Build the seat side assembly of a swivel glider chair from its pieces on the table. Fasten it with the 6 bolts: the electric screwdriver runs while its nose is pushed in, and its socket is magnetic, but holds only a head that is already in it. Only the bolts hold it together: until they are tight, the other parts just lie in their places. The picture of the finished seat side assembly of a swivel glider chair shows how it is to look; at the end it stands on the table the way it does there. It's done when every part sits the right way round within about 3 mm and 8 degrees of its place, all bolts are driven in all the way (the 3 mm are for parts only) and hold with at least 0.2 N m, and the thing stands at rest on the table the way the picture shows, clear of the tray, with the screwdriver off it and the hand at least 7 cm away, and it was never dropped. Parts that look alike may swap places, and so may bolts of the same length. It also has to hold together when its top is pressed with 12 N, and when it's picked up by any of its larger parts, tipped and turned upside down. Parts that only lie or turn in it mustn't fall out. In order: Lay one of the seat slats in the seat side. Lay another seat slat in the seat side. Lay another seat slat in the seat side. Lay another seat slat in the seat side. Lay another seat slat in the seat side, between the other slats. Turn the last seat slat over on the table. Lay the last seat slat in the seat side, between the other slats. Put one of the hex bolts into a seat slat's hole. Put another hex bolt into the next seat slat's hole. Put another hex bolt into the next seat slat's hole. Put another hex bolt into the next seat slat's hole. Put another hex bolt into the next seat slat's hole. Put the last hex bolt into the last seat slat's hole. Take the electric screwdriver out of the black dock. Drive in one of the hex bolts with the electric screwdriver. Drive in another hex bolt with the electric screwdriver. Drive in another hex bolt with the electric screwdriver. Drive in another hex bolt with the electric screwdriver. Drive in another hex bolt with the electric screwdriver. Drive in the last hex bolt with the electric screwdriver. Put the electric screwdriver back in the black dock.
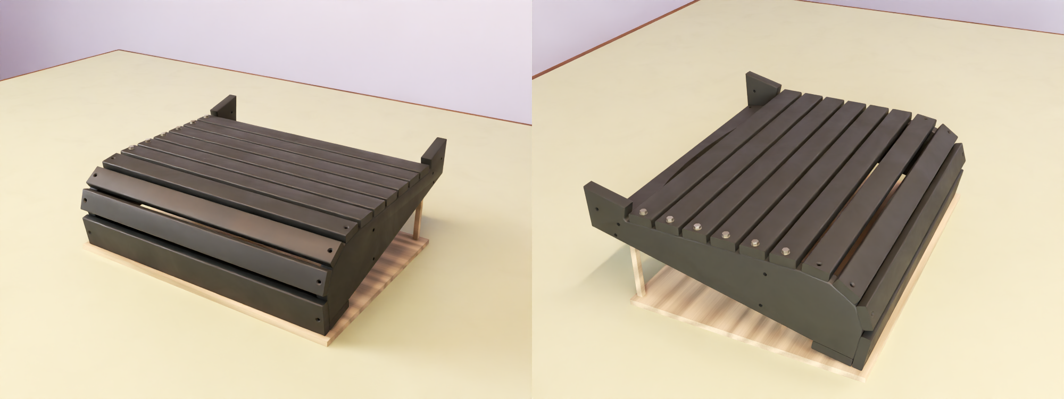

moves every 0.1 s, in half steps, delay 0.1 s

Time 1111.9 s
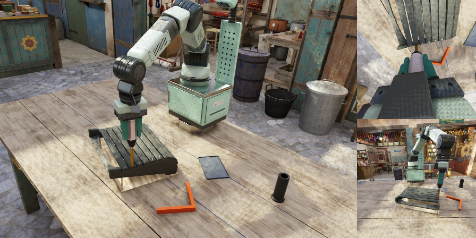C527 R466621448499600503588500548035e508529509

hold
hold
hold
hold
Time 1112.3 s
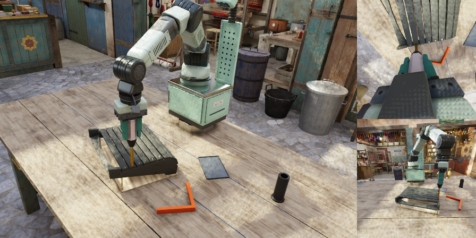C527 R466621448499600503588500548035e508529509

hold
hold
hold
hold
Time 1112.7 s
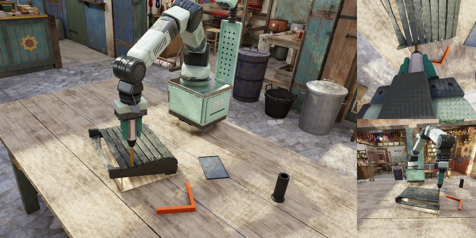C527 R466621448499600503588500548035e508529509

hold
hold
hold
hold
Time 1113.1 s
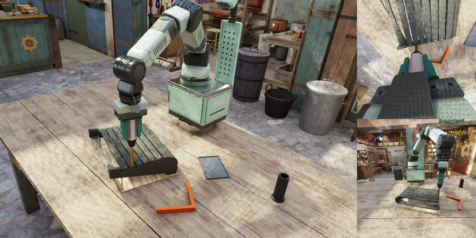C527 R466621448499600503588500548035e508529509

hold
hold
hold
hold
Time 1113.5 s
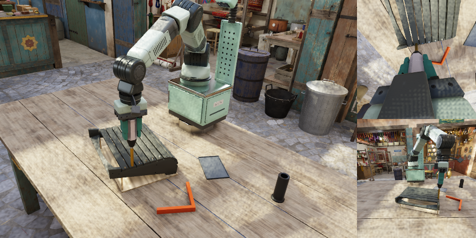C527 R466621448499600503588500548035e508529509

hold
hold
hold
hold
